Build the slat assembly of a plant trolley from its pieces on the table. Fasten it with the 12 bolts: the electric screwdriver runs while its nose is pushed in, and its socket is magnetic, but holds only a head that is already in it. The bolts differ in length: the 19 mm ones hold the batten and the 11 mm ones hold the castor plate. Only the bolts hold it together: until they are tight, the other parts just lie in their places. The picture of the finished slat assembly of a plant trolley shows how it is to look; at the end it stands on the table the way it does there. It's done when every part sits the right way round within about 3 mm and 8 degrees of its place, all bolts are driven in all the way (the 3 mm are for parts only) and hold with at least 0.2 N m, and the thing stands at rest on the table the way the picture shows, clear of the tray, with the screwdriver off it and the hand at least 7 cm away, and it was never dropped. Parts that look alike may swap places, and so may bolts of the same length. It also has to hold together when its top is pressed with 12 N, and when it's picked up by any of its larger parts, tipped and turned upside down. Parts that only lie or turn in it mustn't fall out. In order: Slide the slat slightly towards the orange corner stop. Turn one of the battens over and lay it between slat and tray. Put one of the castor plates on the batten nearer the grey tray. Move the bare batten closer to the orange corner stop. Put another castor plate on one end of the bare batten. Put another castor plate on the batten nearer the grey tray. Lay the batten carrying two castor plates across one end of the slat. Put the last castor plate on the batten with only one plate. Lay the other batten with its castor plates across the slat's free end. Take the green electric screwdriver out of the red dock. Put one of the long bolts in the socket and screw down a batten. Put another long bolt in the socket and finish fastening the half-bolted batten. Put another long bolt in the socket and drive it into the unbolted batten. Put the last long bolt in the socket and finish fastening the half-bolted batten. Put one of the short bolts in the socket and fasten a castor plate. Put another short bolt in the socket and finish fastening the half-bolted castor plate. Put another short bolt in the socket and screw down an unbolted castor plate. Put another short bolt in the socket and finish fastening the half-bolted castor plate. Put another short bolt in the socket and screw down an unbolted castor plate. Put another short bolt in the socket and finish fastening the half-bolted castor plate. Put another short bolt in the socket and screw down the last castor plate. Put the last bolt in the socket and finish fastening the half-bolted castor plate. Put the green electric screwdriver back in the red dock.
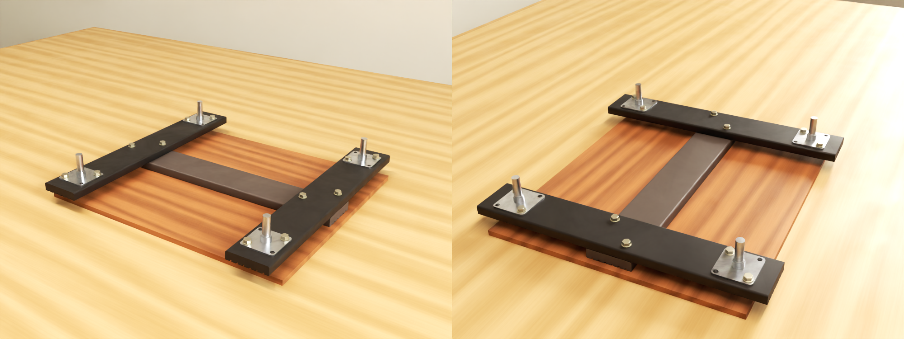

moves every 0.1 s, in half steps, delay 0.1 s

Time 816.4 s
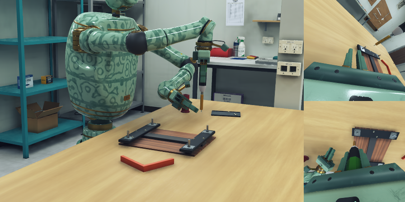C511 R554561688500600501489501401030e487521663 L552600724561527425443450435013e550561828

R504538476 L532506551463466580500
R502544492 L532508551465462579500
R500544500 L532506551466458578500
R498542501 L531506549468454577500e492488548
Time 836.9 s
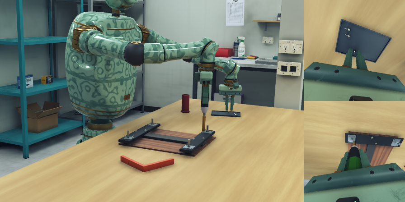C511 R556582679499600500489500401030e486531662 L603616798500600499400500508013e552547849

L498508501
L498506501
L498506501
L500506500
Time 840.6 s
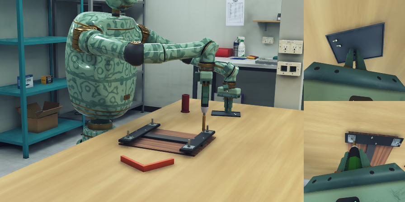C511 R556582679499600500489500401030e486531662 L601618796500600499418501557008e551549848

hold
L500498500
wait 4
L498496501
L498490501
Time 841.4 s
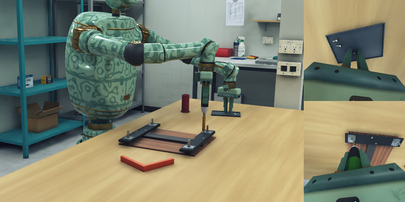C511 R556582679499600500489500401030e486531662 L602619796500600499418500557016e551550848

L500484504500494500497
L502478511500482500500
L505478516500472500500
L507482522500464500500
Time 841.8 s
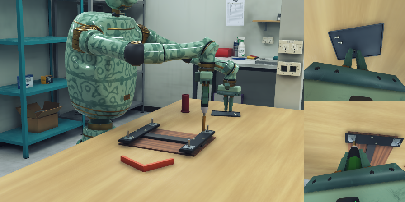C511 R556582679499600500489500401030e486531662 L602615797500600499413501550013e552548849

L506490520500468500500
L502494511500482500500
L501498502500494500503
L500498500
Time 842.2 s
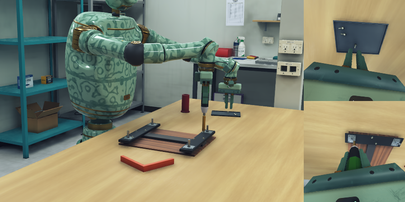C511 R556582679499600500489500401030e486531662 L603613800500600499406500534013e551547851

L500498500500500500497
L498498501
hold
hold
hold
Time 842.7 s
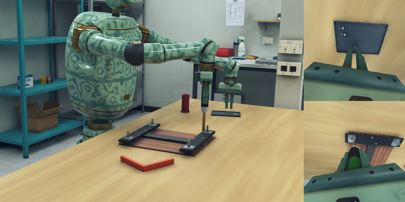C511 R556582679499600500489500401030e486531662 L603614800500600499406500534013e551547851

hold
L498498501500500500503
hold
L500498500500500500497
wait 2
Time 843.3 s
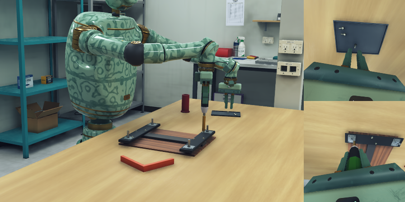C511 R556582679499600500489500401030e486531662 L603613800500600499406500534014e552547851

hold
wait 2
L498498501500500500503
hold
L498498501500500500497
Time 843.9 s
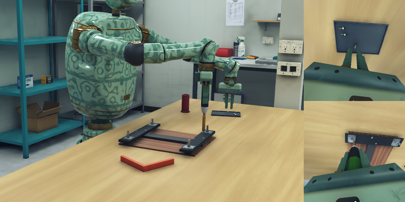C511 R556582679499600500489500401030e486531662 L603613800500600499406500534016e552547851

hold
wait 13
L498500501
L499504498
L497506495
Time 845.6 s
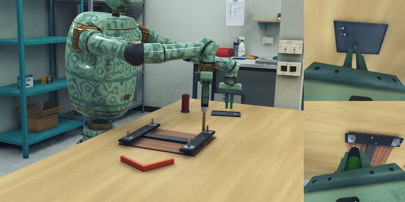C511 R556582679499600500489500401030e486531662 L603613800500600499406500534013e552547851

L497508495
L496508498
L497510502
L497510502
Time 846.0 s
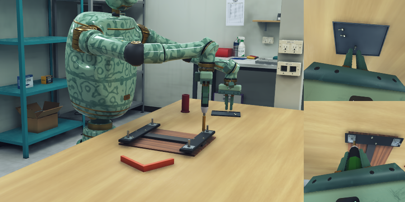C511 R556582679499600500489500401030e486531662 L603615799500600499406500534013e552547850

L498512501
L500512500
L500510500
L500506500
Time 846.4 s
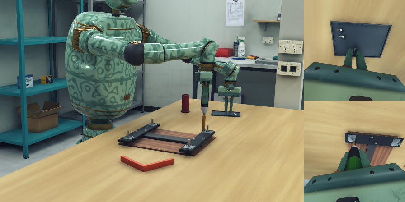C511 R556582679499600500489500401030e486531662 L603618800499600499406500534013e551549849

L500504500
hold
hold
L498500501500500500495
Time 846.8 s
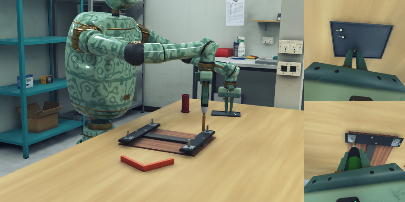C511 R556582679499600500489500401030e486531662 L603619800500600499406500534012e551549849

hold
L498500501500500500497
hold
hold
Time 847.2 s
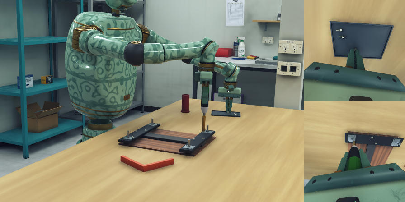C511 R556582679499600500489500401030e486531662 L603619800500600499406500534003e551549849

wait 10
R498492501 L498496501
R498486501 L498492501
R498472501 L498480497499504498500
R498458501 L495470492498512497500
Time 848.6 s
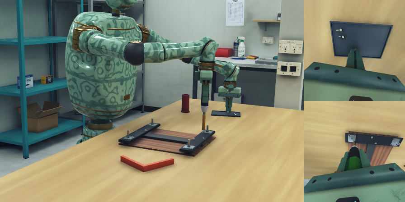C511 R556580679499600500489500401030e486530662 L603618800500600499406500534003e551549849

R498446508 L489470483496528493500
R496440517 L483476473491548489500
R494442532 L477484463489566486500
R493448549 L473488453487580480500
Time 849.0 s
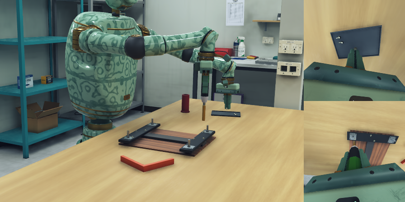C511 R556570681500600499489499401030e486525662 L600613795505600494418507556003e551547852

R490458567 L469492446490588476500
R489464580502500499500 L468494445492590472500
R486468587 L468494445494588468500
R485472590 L467494443497588464500
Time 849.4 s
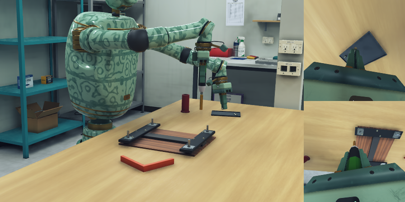C511 R554562696500600500489500401030e488518665 L594611784515597481469523592003e548550856

R488480578 L469492446498586463500
R492490559 L469492446502586461500
R495502536 L470492448504584457500
R497510521 L466492446506582454500e497508502
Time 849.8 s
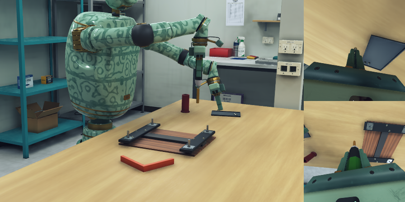C511 R552559710500600500489500401030e492514670 L588610773526591468535522591003e546553857

R498512508 L467490448509578450500
R498510504 L468490445511578446500
R498504501 L468490445513576445500
L466490446514574444500
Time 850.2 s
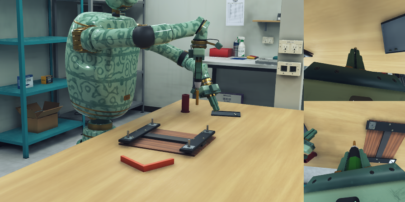C511 R552562712500600500489500401030e493515671 L581608761536582456582494557003e545555857

L465488449518570442500
L465486449520568438500
L468486449521564435500
L466490450522562434500e507508474
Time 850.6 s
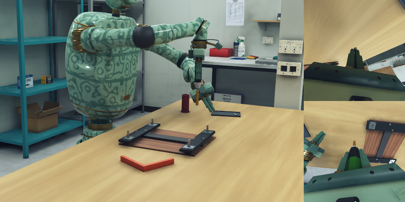C511 R552562712500600500489500401030e493515671 L574606750544571445587451508003e546558853

L465490449525558430500
L467488448526556429500
L470486448527552426500
L468486449529548425500
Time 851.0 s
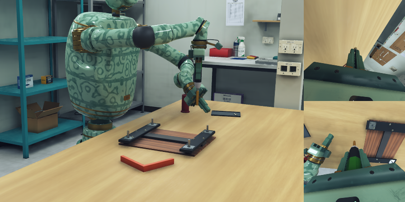C511 R552562712500600500489500401030e493515671 L567604740552557436547419466003e547560846

L465488449530544424500e510502449
L467488448532542423500
L466488450534538422500
L465490451534534419500
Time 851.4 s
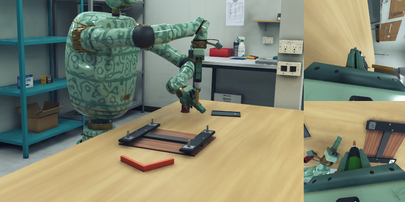C511 R552562712500600500489500401030e493515671 L561602729558541429485421441003e549560836

L466486453534530419500
L465486451535528417500e505496429
L468486454534522422500
L471488457531516429500
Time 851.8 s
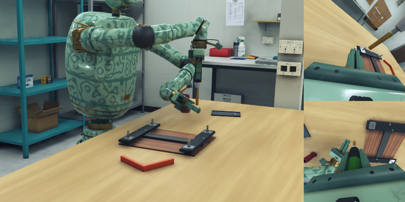C511 R552562712500600500489500401030e493515671 L554600719561524424434462435003e550561823

L476490466524512445500
R498498501 L482494476516508462500
L490496488509504480500
hold
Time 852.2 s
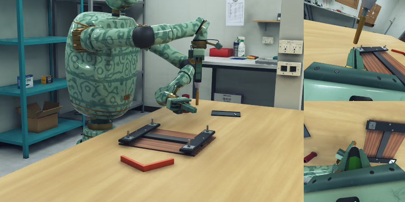C511 R552562712500600500489500401030e493515671 L550598712562513423422498437003e549560811

hold
L498498501500500500500
hold
hold
hold
L498500501
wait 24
R489500502
R479502501
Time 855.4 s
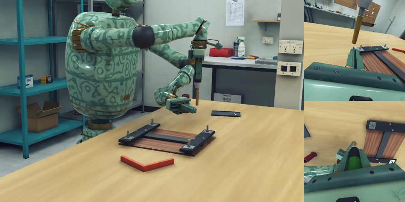C511 R552562712500600500489500401030e493515671 L549598712562513423422500437003e549560811

R479506501
R490506499
R498506501 L500498500
R501502502
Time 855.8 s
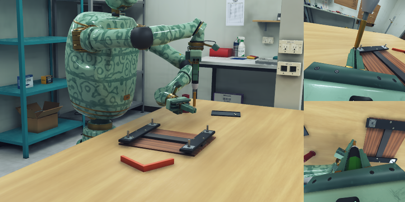C511 R549563712500600500489500401030e491516668 L549598712562513423422500437003e549560811

R498502501
R498502501
R498504501
R498508501 L498496501499500498500
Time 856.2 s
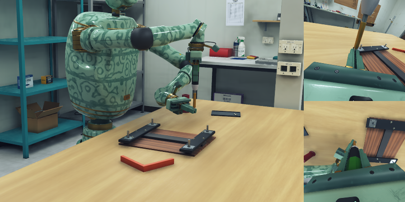C511 R549564712500600500489500401030e491517668 L549598712562513423422500437003e549560811

R497510499
R497512499
hold
R498510501
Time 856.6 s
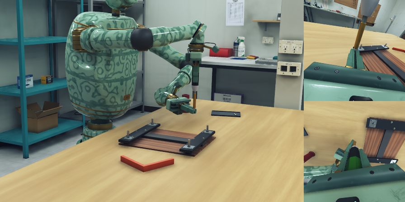C511 R549565712500600500489500401030e491518668 L549599712562514423422500437003e549560811

hold
hold
hold
hold
hold
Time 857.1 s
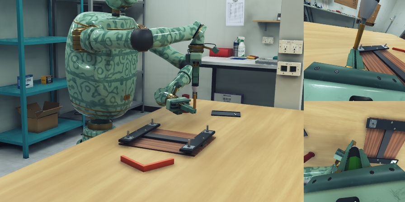C511 R549566712501600500489500401030e491518668 L549598712562514423422500437003e549560811

hold
R498502501
R498496501
R498494501
R497494502
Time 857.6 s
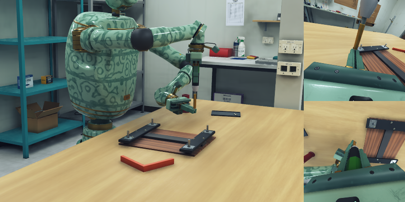C511 R549565712500600500489500401030e491517668 L549598712562513423422500437003e549560811

R497496502
hold
hold
hold
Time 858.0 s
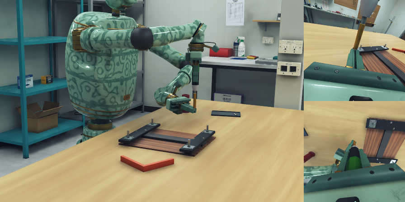C511 R549565712501600500489500401030e491517668 L549598712562513423422500437003e549560811

hold
hold
hold
R497496499
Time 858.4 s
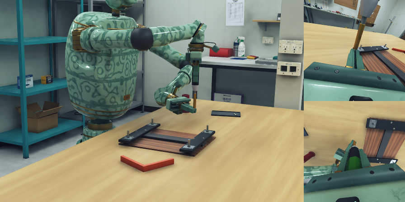C511 R549565712501600500489500401030e491517668 L549598712562513423422500437003e549560811

R498494501
R498490501
R501484502
R504482500
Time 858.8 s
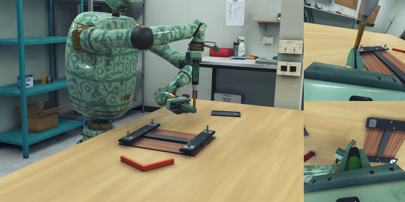C511 R549564712500600500489500401030e491517669 L549598712562512423422500437003e549560811

R508482497
R510486496
R510490496
R506494498
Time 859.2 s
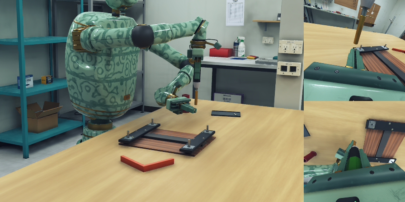C511 R551561712500600500489500401030e492515670 L549598712562513423422500437003e549560811

hold
R500496500
hold
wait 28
R492502503e499510498
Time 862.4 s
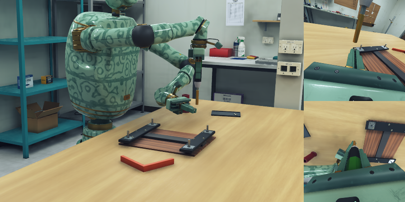C511 R552561711500600500489500401030e492515670 L549598712562513423422500437003e549560811

R482508505
R482510505
R489508502
R498506501
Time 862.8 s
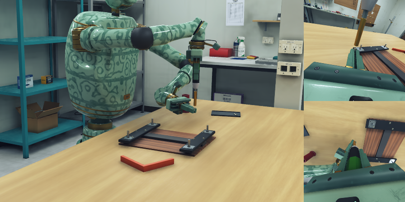C511 R549563712500600500489500401030e491516669 L549598712562513423422500437003e549560811

R499504503
R499502503
R498504501
R499506498
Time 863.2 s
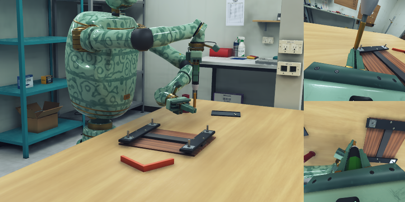C511 R549564712500600500489500401030e491517669 L549598712562513423422500437003e549560811

R499506498
R498506501
R499508503498500501500
R499510503
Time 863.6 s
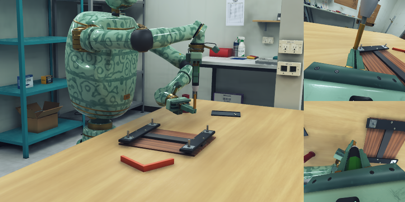C511 R549565712500600501489501401030e491518669 L549598712562513423422500437003e549560811

R498508501
hold
hold
hold
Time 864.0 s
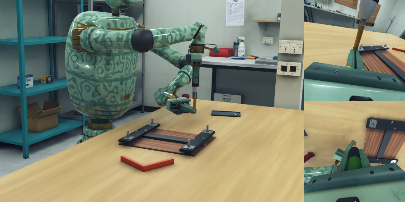C511 R549566712500600500489500401030e492519669 L549598712562513423422500437003e549560811

hold
hold
hold
R498502501
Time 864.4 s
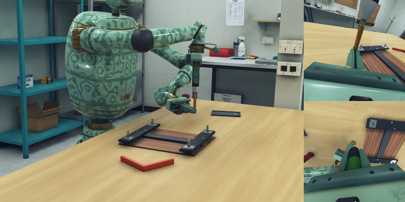C511 R549566712500600500489500401030e492519669 L549598712562513423422500438004e549560811

R498496501
R498494501
R497492502
R497492502
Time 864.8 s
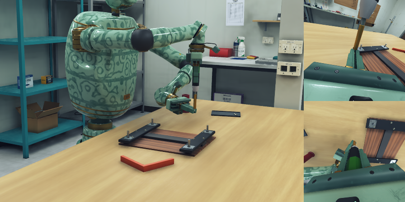C511 R549565712500600500489500401030e492518669 L549598712562513423422500437003e549560811

hold
hold
hold
R498496501
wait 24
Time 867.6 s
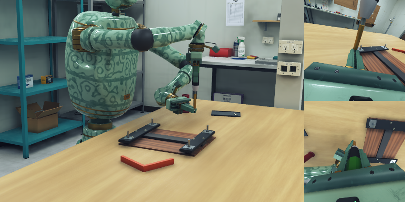C511 R549565712500600500489500401030e492518669 L549598712562512423422500437003e549560811

L500502500500500500514
L500502500500500500513
hold
hold
hold
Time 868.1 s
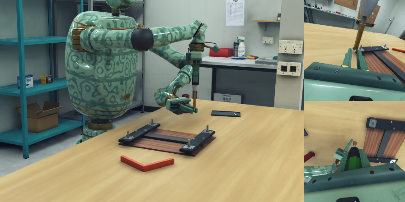C511 R549565712500600500489500401030e492518669 L549598712562512423422500437016e549560811

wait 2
R498494501
R499488498 L498498501
R499482498
R500476496 L496498505501500502497
R506474487 L492498510
